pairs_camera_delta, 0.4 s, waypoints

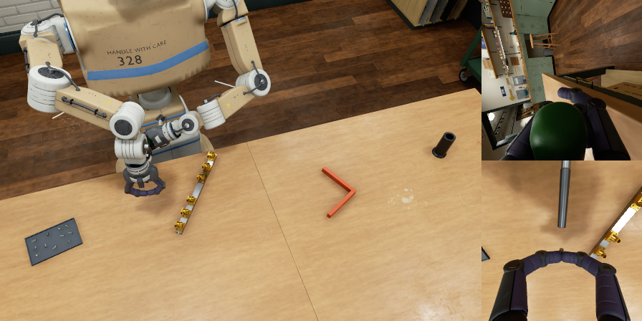R -273 101 1204, -1 58 81, 99 -12 9, 0, tips 0 -7 129, 0 6 130. L -367 -36 1339, -90 35 26, 41 48 77, 0, tips 0 2 140, 0 19 73. Base. Camera 1131, 1 -59 -81

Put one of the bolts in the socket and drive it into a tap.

R: position x=+0 y=-1 z=+0 rotation rx=+0.1 ry=+0.1 rz=+0.0 thumb thumb_x=+0 thumb_y=+7 thumb_z=-5 index index_x=+0 index_y=-12 index_z=-8 | L: position x=+2 y=+10 z=-7 rotation rx=+0.4 ry=+0.0 rz=-0.5 thumb thumb_x=+0 thumb_y=-6 thumb_z=-2 index index_x=+0 index_y=-30 index_z=-52 | base forward=+0 left=-1 turn_left=+0.0
